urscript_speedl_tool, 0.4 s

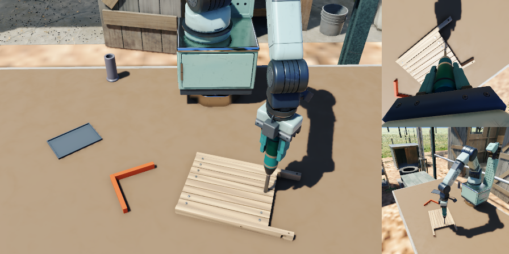R 200 730 720, 0 100 0, 76 0 -65, 37. Camera 915, 0 67 74, 100 0 0

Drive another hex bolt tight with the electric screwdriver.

speedl(in_tool([0.048, 0.032, -0.012, 0.21, -0.30, 0.00]), a=5)
rq_move(255)
